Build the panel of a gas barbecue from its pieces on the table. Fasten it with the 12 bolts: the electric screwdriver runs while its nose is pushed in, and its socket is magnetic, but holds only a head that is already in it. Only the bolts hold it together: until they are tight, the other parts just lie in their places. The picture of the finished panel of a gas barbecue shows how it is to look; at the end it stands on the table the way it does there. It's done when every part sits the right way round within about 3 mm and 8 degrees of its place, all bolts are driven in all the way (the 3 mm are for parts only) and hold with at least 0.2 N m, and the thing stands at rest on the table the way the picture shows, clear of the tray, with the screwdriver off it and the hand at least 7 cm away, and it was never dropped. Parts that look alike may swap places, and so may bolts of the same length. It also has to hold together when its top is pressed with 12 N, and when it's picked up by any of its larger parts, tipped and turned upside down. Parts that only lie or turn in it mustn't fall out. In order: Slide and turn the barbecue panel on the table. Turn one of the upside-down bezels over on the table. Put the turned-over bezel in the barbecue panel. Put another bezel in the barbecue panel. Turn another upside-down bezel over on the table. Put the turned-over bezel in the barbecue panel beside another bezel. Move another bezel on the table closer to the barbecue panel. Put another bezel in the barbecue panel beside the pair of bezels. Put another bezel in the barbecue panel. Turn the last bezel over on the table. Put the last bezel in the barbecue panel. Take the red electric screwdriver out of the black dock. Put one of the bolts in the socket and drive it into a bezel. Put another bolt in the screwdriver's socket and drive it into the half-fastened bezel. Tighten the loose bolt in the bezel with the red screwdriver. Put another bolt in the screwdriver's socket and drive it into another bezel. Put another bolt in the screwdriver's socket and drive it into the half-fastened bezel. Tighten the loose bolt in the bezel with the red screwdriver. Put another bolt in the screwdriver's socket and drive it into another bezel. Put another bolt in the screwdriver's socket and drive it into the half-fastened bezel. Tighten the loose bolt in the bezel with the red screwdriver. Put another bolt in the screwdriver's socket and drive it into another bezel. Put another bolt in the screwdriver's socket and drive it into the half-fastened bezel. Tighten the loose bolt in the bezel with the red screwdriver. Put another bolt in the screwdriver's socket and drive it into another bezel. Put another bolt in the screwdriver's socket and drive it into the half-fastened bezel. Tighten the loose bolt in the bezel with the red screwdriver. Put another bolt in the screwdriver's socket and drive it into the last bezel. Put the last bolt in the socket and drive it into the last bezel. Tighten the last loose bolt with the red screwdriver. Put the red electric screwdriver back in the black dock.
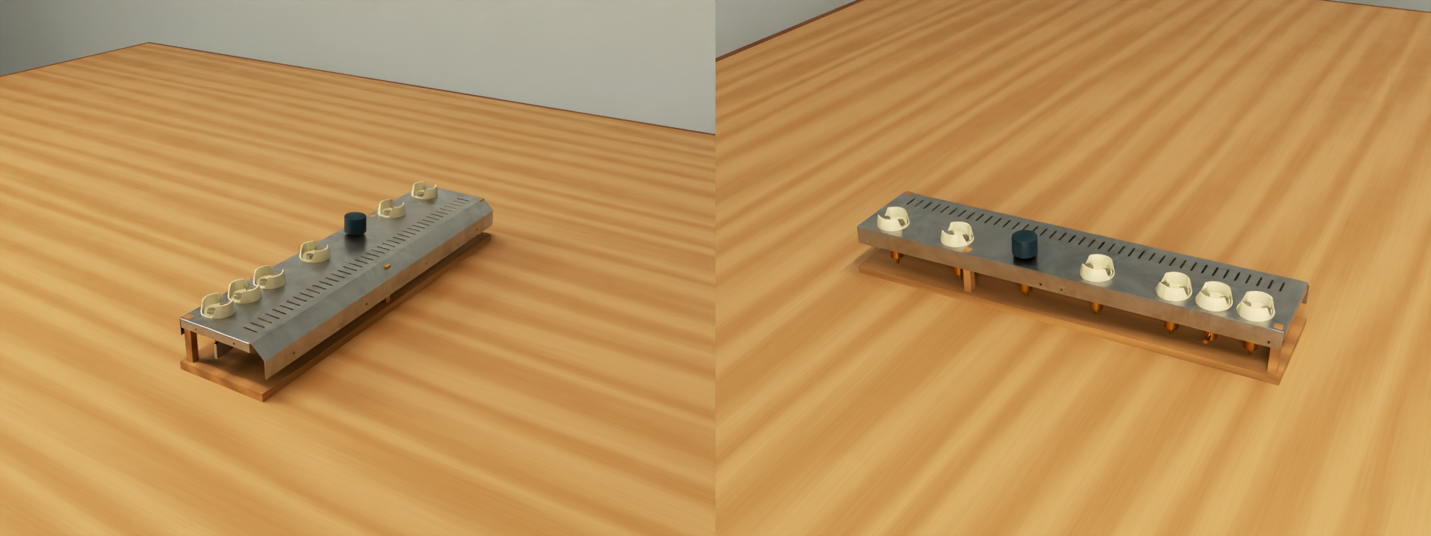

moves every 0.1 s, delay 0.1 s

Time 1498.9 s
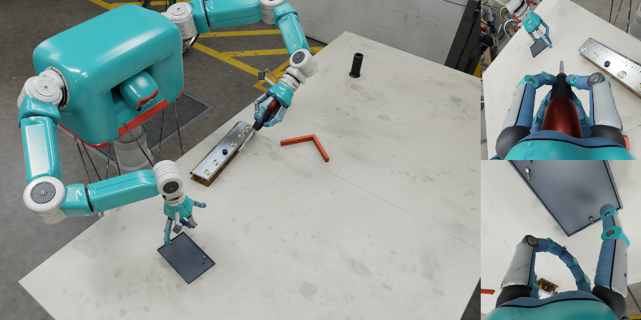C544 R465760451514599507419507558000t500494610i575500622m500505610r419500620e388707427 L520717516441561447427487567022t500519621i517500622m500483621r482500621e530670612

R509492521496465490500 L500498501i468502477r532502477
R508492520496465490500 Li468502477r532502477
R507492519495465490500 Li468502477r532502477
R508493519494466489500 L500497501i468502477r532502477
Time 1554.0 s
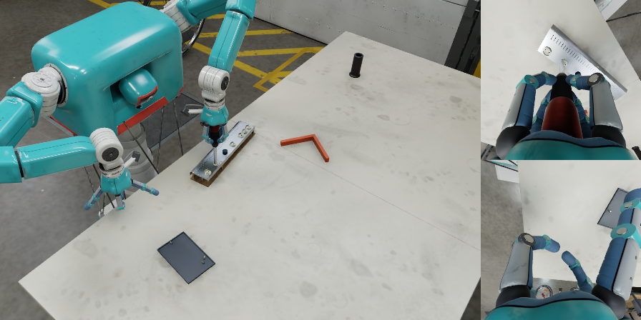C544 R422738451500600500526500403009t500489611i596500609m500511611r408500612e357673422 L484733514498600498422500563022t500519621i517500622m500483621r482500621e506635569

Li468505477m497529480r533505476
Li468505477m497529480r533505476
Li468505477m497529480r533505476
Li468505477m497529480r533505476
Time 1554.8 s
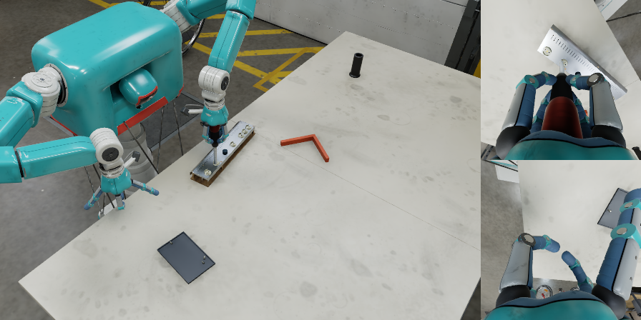C544 R422738451500600500526500403009t500489611i596500609m500511611r408500612e357673422 L484733514498600497422500563022t500519621i517500622m500483621r482500621e506635569

Li468505477m497529480r533505476
Li468505477m497529480r533505476
Li468505477m497529480r533505476
Li468505477m497529480r533505476
L499498501i468505477m497529480r533505476
Li468505477m497529480r533505476
Li468505477m497529480r533505476
Li468505477m497529480r533505476
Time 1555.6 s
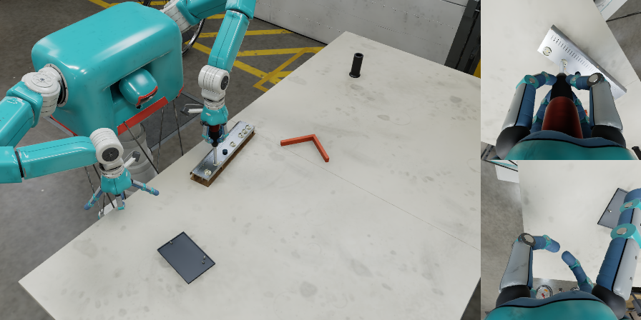C544 R422738451500600500526500403009t500489611i596500609m500511611r408500612e357673422 L484733514498600497422500563022t500519621i517500622m500483621r482500621e506635569

Li468505477m497529480r533505476
Li468505477m497529480r533505476
Li468505477m497529480r533505476
Li468505477m497529480r533505476
Li468505477m497529480r533505476
Li468505477m497529480r533505476
Li468505477m497529480r533505476
Li468505477m497529480r533505476
Li468505477m497529480r533505476
Li468505477m497529480r533505476
Li468505477m497529480r533505476
Li468505477m497529480r533505476
Li468505477m497529480r533505476
Li468505477m497529480r533505476
Li468505477m497529480r533505476
Li468505477m497529480r533505476
Li468505477m497529480r533505476
Li468505477m497529480r533505476
Li468505477m497529480r533505476
Li468505477m497529480r533505476
Li468505477m497529480r533505476
Li468505477m497529480r533505476
Li468505477m497529480r533505476
Li468505477m497529480r533505476
Li468505477m497529480r533505476
Li468505477m497529480r533505476
Li468505477m497529480r533505476
Li468505477m497529480r533505476
Li468505477m497529480r533505476
Li468505477m497529480r533505476
Li468505477m497529480r533505476
Li468505477m497529480r533505476
Li469505477m497529480r533505476
Li469506477m497529480r533505476
Li468506477m497529480r533505476
Li469506477m497529480r533505476
Li469506477m497529480r533505476
Li469506477m497529480r533505476
Li469506477m497529480r533505476
Li469506477m497529480r533505476
Li469506477m497529480r533505476
Li469506477m497529480r533505476
Li469506477m497529480r533505476
Li469506477m497529480r533505476
Li469506477m497529480r533505476
Li469506477m497529480r533505476
Li469506477m497529480r533505476
Li469506477m497529480r533505476
Li469506477m497529480r533505476
Li469506477m497529480r533505476
Li469506477m497529480r533505476
Li469506477m497529480r533505476
Li469506477m497529480r533505476
Li469506477m497529480r533505476
Li469506477m497529480r533505476
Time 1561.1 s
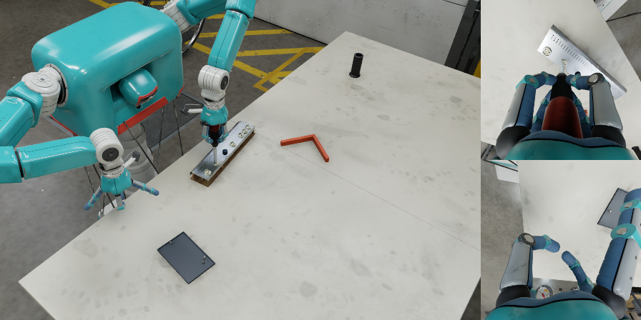C544 R422738451500600500526500403009t500489611i596500609m500511611r408500612e357673422 L484733514498600497422500563022t500519621i517500622m500483621r482500621e506635569

Li469506477m497529480r533505476
Li469506477m497529480r533505476
Li469506477m497529480r533505476
Li469506477m497529480r533505476
Li469506477m497529480r533505476
Li469506477m497529480r533505476
Li469506477m497529480r533505476
Li469506477m497529479r533505476
Li469506477m497529479r533505476
Li469506477m497529480r533505476
Li469506477m497529480r533505476
Li469506477m497529480r533505476
Li469506477m497529480r533505476
Li469506477m497529480r533505476
Li469506477m497529480r533505476
Li469506477m497529480r533505476
Li469506477m497529480r533505476
Li469506477m497529480r533505476
Li469506477m497529480r533505476
Li469506477m497529480r533505476
Li469506477m497529480r533505476
Li469506477m497529480r533505476
Li469506477m497529480r533505476
Li469506477m497529480r533505476
Li469506477m497529480r533505476
Li469506477m497529480r533505476
Li469506477m497529480r533505476
Li469506477m497529480r533505476
Li469506477m497529480r533505476
Li469506477m497529480r533505476
Li469506477m497529480r533505476
Li469506477m497529480r533505476
Li469506477m497529480r533505476
Li469506477m497529480r533505476
Li469506477m497529480r533505476
Li469506478m497529480r533505476
Li469506478m497529480r533505476
Li469506477m497529480r533505476
Li469506477m497529480r533505476
Li469506477m497529480r533505476
Li469506478m497529480r533505476
Li469506478m497529480r533505476
Li469506477m497529480r533505476
Li469506477m497529480r533505476
Li469506478m497529480r533505476
Li469506478m497529480r533505476
Li469506478m497529480r533505476
Li469506477m497529480r533505476
Li469506477m497529480r533505476
Li469506478m497529480r533505476
Li469506478m497529480r533505476
Li469506478m497529480r533505476
Li469506478m497529480r533505476
Li469506477m497529480r533505476
Li469506478m497529480r533505476
Li469506478m497529480r533505476
Li469506478m497529480r533505476
Li469506478m497529480r533505476
Rt500499500m500501500 Li469506478m497529480r533505476
R504499498500499500500 Li469506478m497529480r533505476
R509501496500497500500t500497500m500503500 L501499501499500500500i469506478m497529480r533506476
R519505491500495500500 L502499503497500502500i469506478m497529480r533506476
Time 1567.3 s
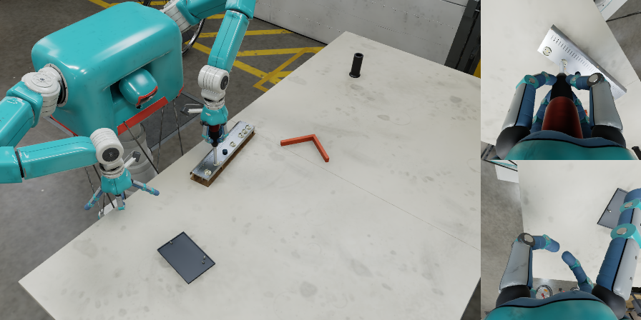C544 R423738451500600500527500404010t500488611i596500609m500512611r408500612e357673422 L484733514498600497422500563022t500519621i517500622m500483621r482500621e506635569

R529508487500493500500t500497500m500503500 L504499506495500503500i469506477m497529479r533506476
R537512483500491500500t500497500m500504500 L506499509492500505500i469506478m497529480r533506476
R542516480499489500500t500497500e536513500 L506500512490500506500i469506477m497529480r533506476
R543517479499489500500t500496500m500505500 L506501513489500506500i469506477m497529480r533506476
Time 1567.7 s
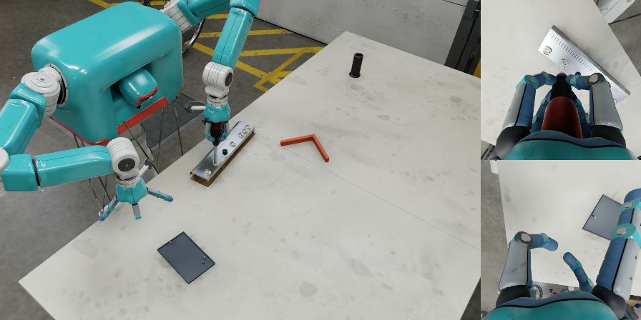C544 R435742445500600501536501407017t500484611i596500609m500515611r408500612e367678421 L485733517493599490422501563022t500519621i518500622m500483621r482500621e510635575

R542517480500490500500m500503500 L507502513488500507500i469506478m497529480r533506476
R540519481500490499500t500497500m500503500 L507502513489500507500i469506477m497529479r533506476e515506529
R540521483499490499500t500498500m500503501 L506503512489500506500i469506477m497529479r533506476
R539523483499490499500t500498500m500502500 L505503510491500505500i469506477m497529480r533506476
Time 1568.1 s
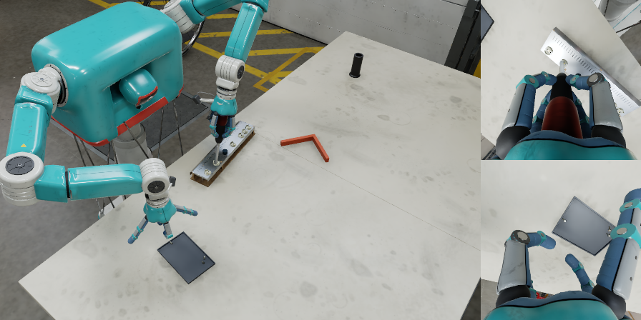C544 R453751436499600501551501414025t500480611i596500609m500519611r408500612e384684423 L488734522483595473422504562022t500519621i518500622m500483621r482500621e517637588

R538523482500490499500m500502500 L504503508493500504500i469506477m497529480r533506476
R535521483500491500500 L502501504496500502500i469506478m497529480r533506476
R531519486499492500500 L500500502499500501500i469506477m497529479r533506476
R523514491499494499500 L499499501i469506477m497529479r533506476
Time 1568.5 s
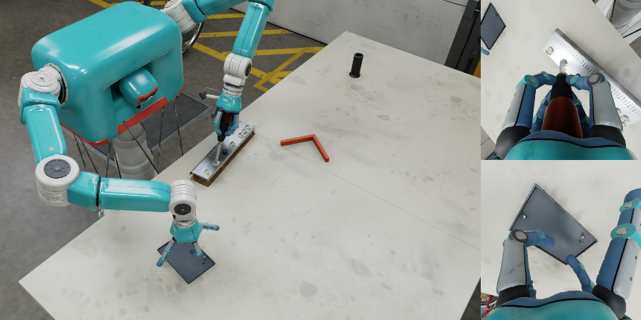C544 R470762429499600501563502422029t500479611i596500609m500521611r408500612e400692429 L490735525478590463421506562022t500519621i518500622m500483621r482500621e520640596

R514508494499497499500 L499497501500500500500i469506478m497529480r533506476
R506503497 L499495501i469506478m497529480r533506476
L500491502i469506478m497529480r533506476
L501486503i469506478m497529480r533506476
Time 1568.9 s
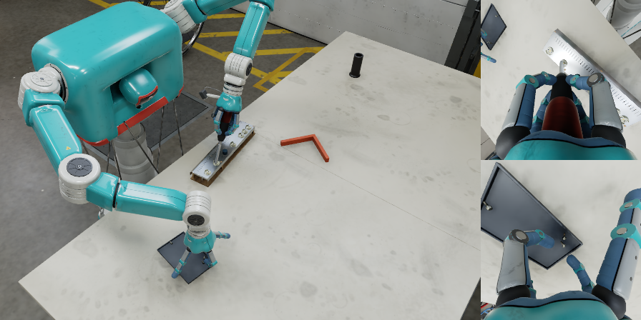C544 R477767426499600500567501426030t500479611i596500609m500522611r408500612e408695434 L490735525477590463421505561022t500519621i517500622m500483621r482500621e521640597

L503482503i469506478m497529480r533506476
L508479501499500502500i469506478m497529480r533506476
L515477498497501505500i469506478m497529480r533506476
R500498501500499500500 L524478494495501509500i469506478m497529480r533506476
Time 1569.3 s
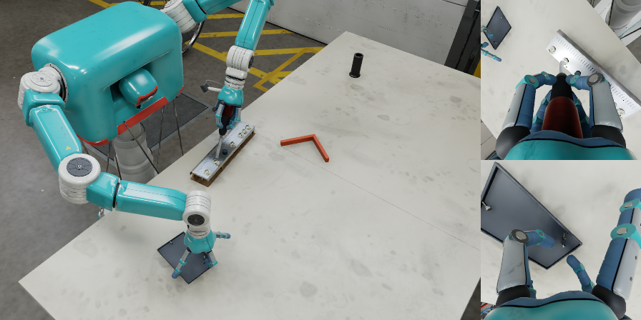C544 R477767426500600500567500426030t500479611i596500609m500522611r408500612e408695434 L492728526476589462421505561022t500519621i517500622m500483621r482500621e521640604

L532480491494501513500i469506478m497529480r533506476
L538483488492502516500i469506478m497529480r533506476
R499499500 L540487486491503517500i469506478m497529480r533506476
L537491487491502516500i469506478m497529480r533506476e509532498
